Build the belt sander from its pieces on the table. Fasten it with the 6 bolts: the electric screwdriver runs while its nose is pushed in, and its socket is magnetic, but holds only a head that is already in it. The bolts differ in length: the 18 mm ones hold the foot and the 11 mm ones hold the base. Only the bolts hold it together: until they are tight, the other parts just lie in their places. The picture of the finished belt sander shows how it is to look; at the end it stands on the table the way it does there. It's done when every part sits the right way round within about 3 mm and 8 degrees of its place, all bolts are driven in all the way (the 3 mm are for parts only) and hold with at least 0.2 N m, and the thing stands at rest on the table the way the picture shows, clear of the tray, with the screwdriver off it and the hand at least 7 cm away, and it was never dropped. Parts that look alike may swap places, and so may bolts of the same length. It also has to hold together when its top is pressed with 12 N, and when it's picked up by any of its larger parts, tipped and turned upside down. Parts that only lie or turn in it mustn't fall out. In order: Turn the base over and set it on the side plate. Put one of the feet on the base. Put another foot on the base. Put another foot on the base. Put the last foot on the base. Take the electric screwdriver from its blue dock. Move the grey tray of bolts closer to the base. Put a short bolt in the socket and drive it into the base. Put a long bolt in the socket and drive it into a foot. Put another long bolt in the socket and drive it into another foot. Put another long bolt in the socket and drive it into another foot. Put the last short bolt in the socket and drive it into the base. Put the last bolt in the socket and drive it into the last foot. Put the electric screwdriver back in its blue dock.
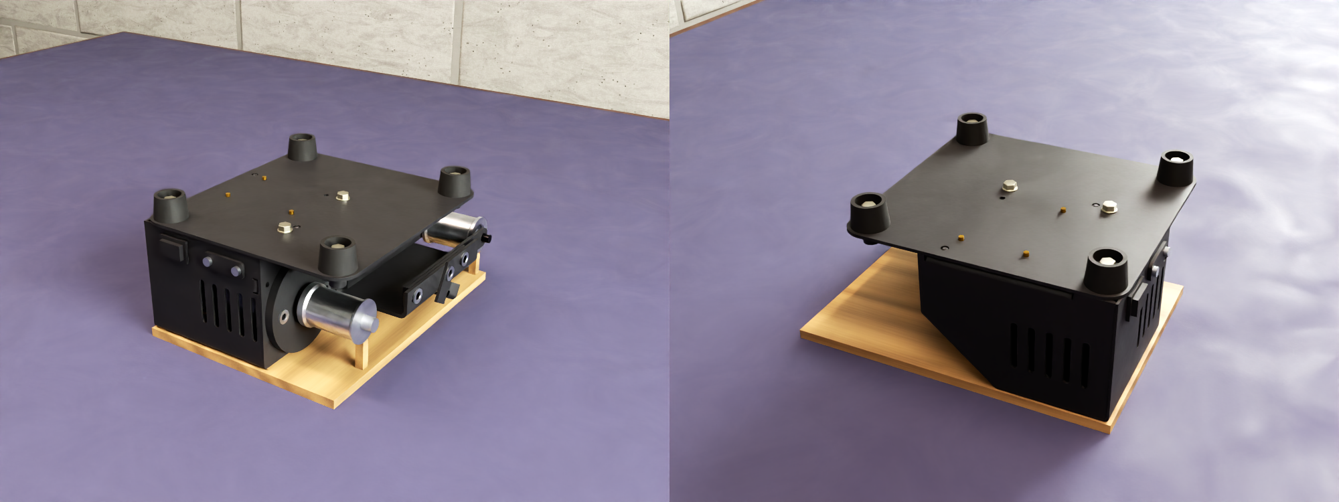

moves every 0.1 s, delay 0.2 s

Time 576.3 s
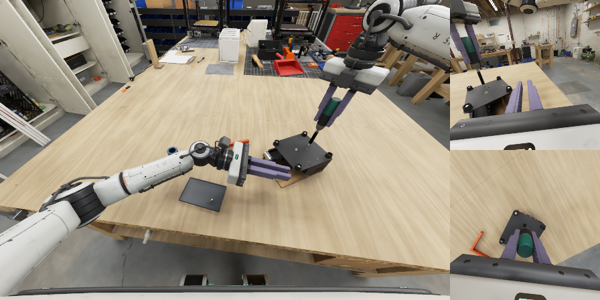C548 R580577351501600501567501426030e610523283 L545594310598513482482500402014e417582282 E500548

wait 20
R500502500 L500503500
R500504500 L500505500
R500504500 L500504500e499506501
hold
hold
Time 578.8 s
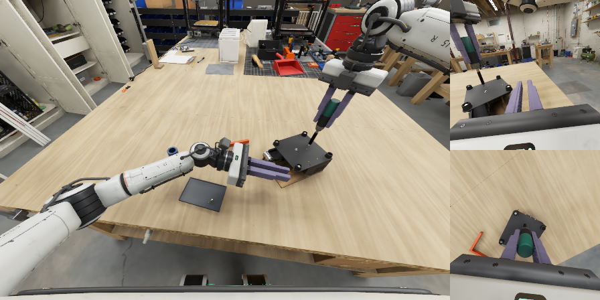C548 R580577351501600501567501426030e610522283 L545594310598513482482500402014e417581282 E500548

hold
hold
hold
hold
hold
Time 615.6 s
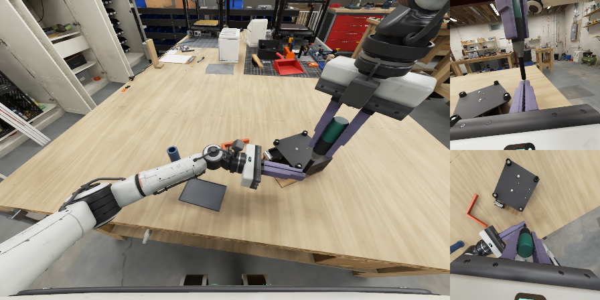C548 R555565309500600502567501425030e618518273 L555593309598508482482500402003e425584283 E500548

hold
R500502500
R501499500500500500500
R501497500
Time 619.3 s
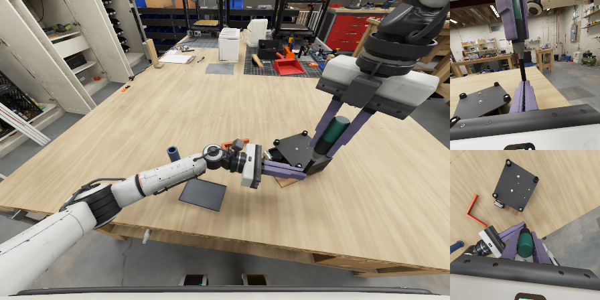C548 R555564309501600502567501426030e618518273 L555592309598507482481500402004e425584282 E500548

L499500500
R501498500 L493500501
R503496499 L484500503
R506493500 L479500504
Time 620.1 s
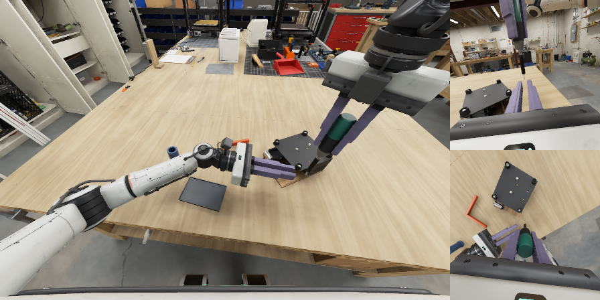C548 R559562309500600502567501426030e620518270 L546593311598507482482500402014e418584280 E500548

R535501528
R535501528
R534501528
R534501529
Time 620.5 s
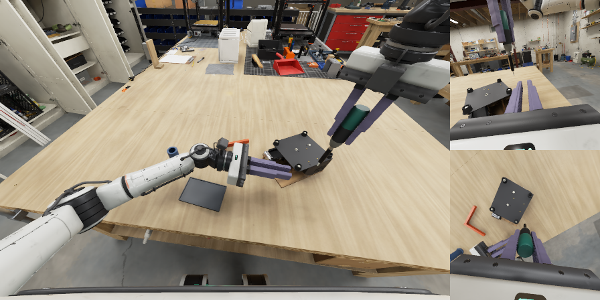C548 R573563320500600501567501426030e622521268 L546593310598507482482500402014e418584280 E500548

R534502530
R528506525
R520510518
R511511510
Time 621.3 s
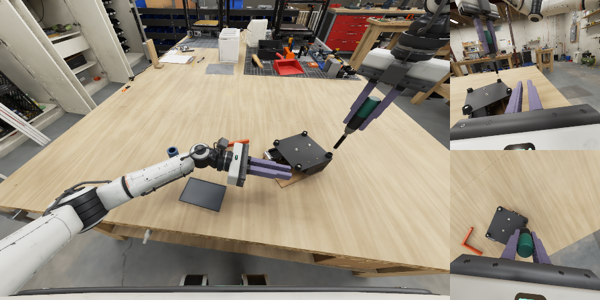C548 R592569337501600501567501426030e621524270 L546593310598507482482500402014e418584280 E500548

hold
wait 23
R500502499 L500503500
R500508499 L500509500e499509501
R500513500 L500513500
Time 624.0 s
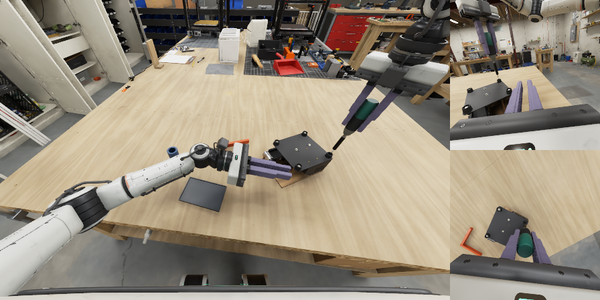C548 R592569337501600502567501426030e622524270 L546593310598507482482500402014e418584280 E500548

R499510501 L500510500e498511501
Re499502500
hold
R500502500
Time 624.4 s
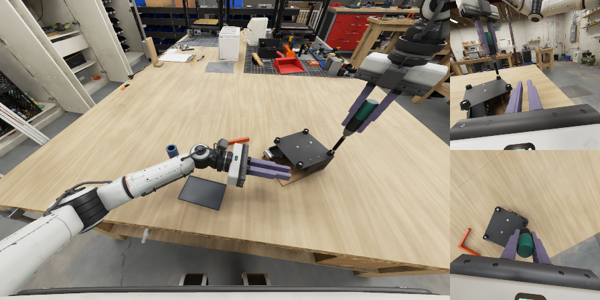C548 R592569337501600502567500426030e621523270 L546593310598507482481500402014e418584281 E500548

hold
hold
hold
hold
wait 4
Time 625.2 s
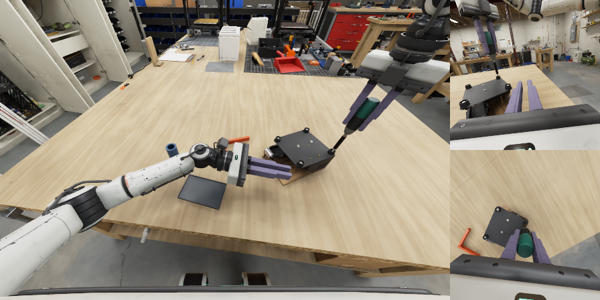C548 R592568337501600502567500426030e621522270 L546593311598507482482500402014e418584281 E500548

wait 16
R500500500 L500498501
R500497500 L500495501
R500496500e501494500 L500494500e500494499
hold
hold
hold
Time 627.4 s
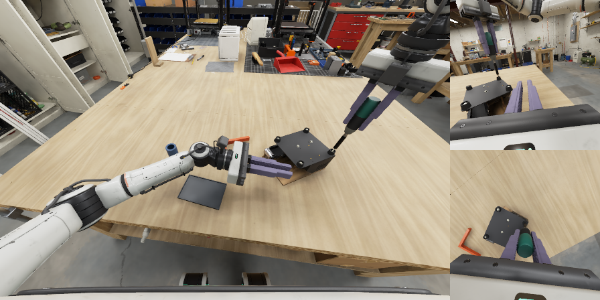C548 R592569336501600502567501426030e622522270 L546592311598507482482500402014e418584280 E500548

L500500500
hold
hold
hold
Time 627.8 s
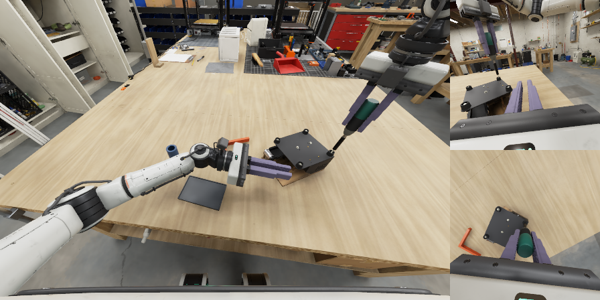C548 R592569336501600502567501426030e622523270 L546593311598507482482500402014e418584280 E500548

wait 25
R499499501
hold
R500500501
hold
hold
hold
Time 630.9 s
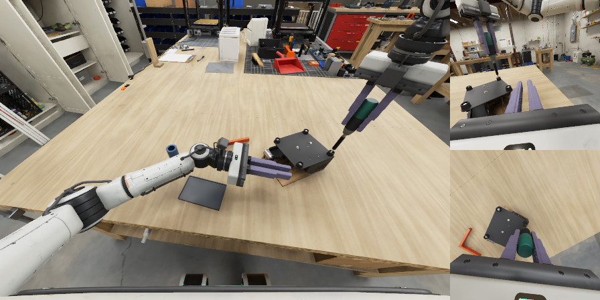C548 R592569337501600502567501426030e621523270 L546593311598507482482500402014e418584280 E500548

hold
hold
hold
hold
hold
hold
hold
hold
hold
hold
hold
hold
hold
hold
hold
hold
hold
hold
hold
hold
hold
hold
R500499499
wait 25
L500501500
R500502500 L500503500
R500505500 L500505500e499506500
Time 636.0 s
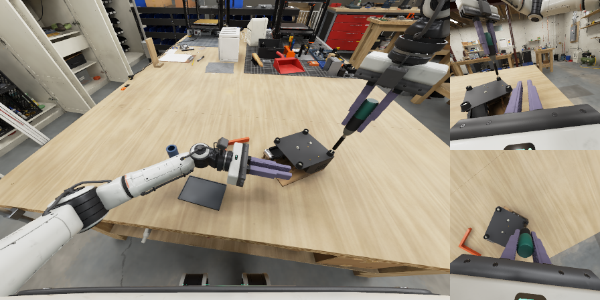C548 R592569337501600502567501426030e621523270 L546593311598507482482500402014e418584280 E500548

L500504500
hold
hold
hold
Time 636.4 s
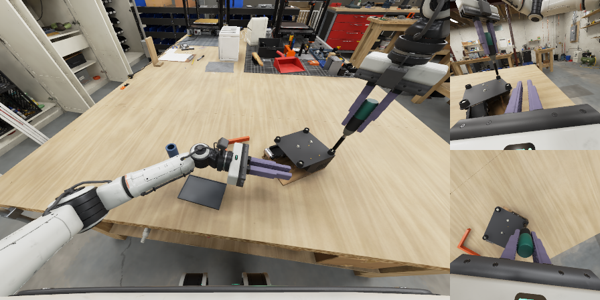C548 R592569337501600502567501426030e621523270 L546593311598507482482500402014e418584280 E500548

hold
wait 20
R500500500
R500503500 L500504500
R500507499e500507500 L500507500e499508500
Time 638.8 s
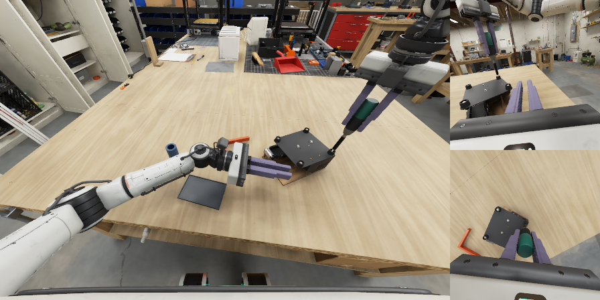C548 R592569337501600502567501426030e621523270 L546593311598507482482500402014e418584280 E500548

R500507499 L500507499
R500502500
hold
hold
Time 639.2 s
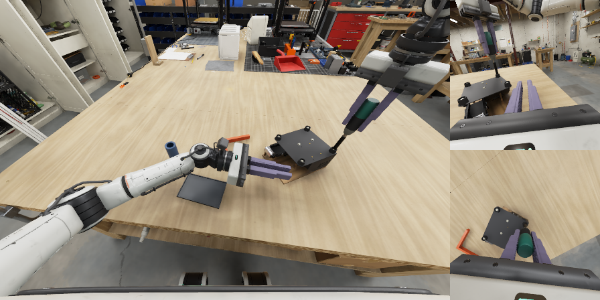C548 R592569337501600502567501426030e622522270 L546593310598507482481500402014e418584280 E500548

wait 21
R500503500
R500504500
R500505500
R500505500
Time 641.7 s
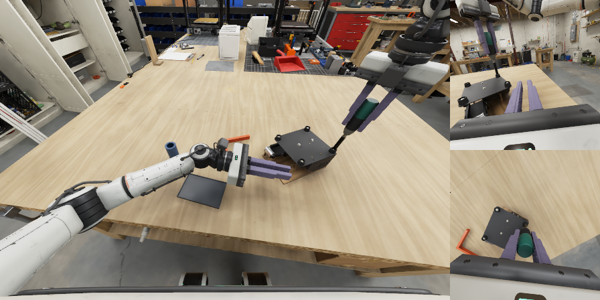C548 R592569337501600502567501426030e622523270 L546593311598507482482500402014e418584280 E500548

R500505500
R500506500
hold
hold
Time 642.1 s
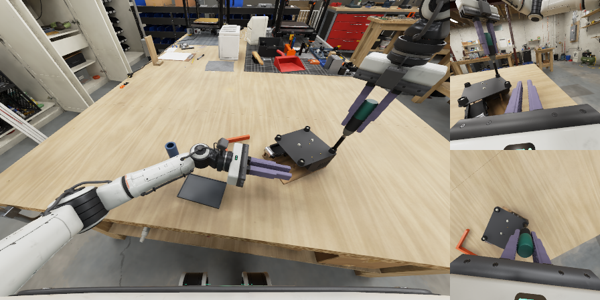C548 R592570337501600502567501426030e622523270 L546593311598507482482500402014e418584280 E500548

R500506500
hold
hold
R500506500
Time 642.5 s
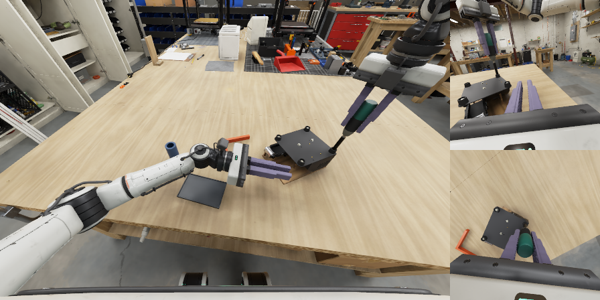C548 R592570337501600502567501426030e622523270 L546593311598507482482500402014e418584280 E500548

hold
R500506500
R500506500
hold
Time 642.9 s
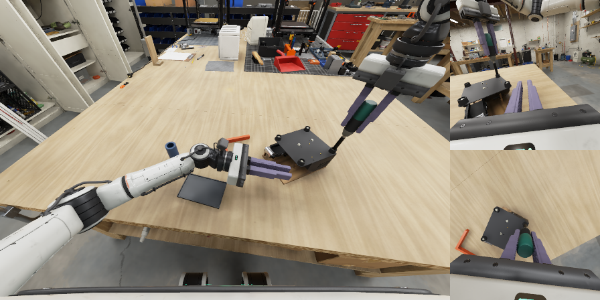C548 R592570337501600502567501426030e622523270 L546593311598507482482500402014e418584280 E500548

R500506500
hold
R500506500
R500507500
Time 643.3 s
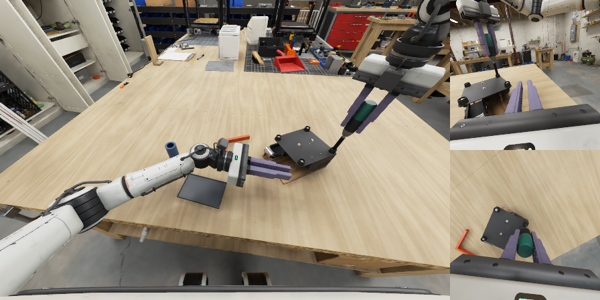C548 R592571337501600502567501426030e622523270 L546593311598507482482500402014e418584280 E500548

hold
R500506500
hold
R500506500
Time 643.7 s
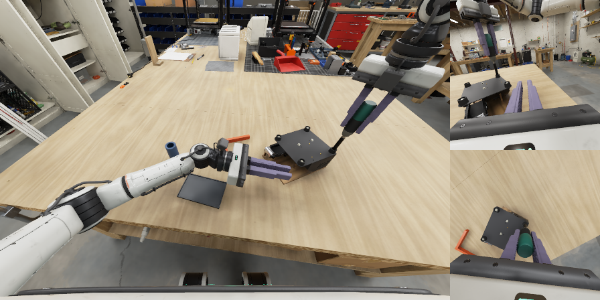C548 R592571337501600502567501426030e622523270 L546593311598507482482500402014e418584281 E500548

hold
R500506500
hold
R500506500
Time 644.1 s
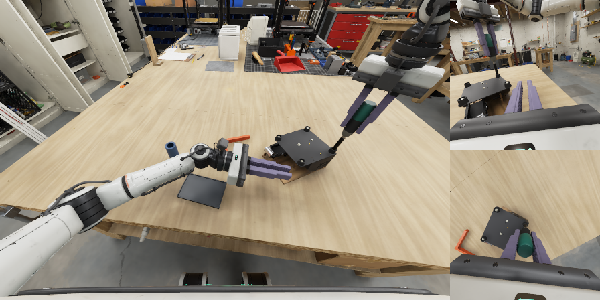C548 R592571337501600502567501426030e622523270 L546593311598507482482500402014e418584280 E500548

hold
R500506500
hold
R500507500
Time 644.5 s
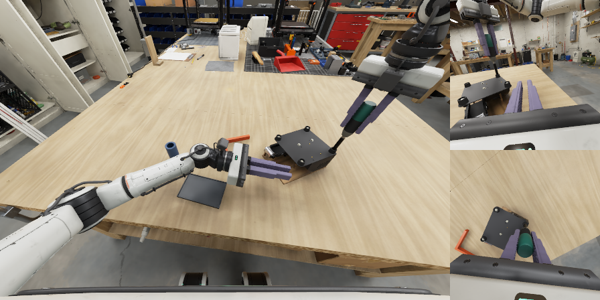C548 R592571337501600502567501426030e622523270 L546593311598507482482500402014e418584280 E500548

hold
R500506500
hold
R500506500
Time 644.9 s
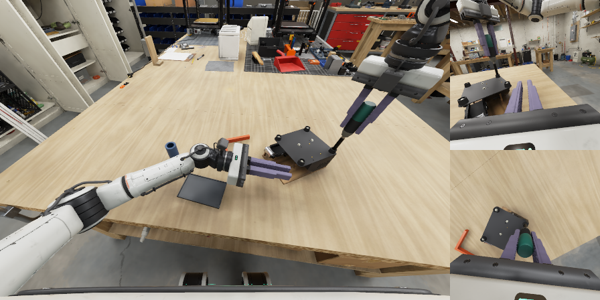C548 R592571337501600502567501426030e622523270 L546593311598507482482500402014e418584281 E500548

hold
R500506500
R500507500
hold
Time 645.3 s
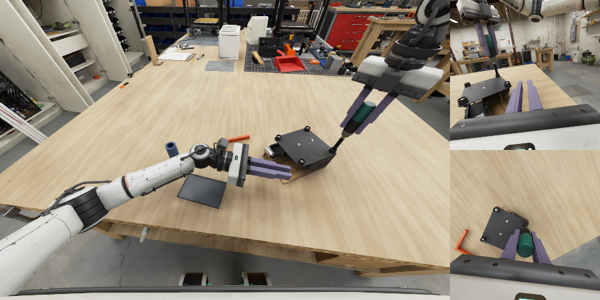C548 R592571337501600502567501426030e622523270 L546593311598507482482500402014e418584280 E500548

R500506500
hold
R500506500
hold
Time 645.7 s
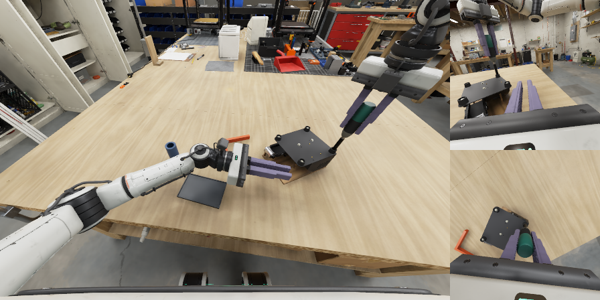C548 R592572337501600502567501426030e622524270 L546593311598507482482500402014e418584280 E500548

R500506500
R500507500
hold
R500506500
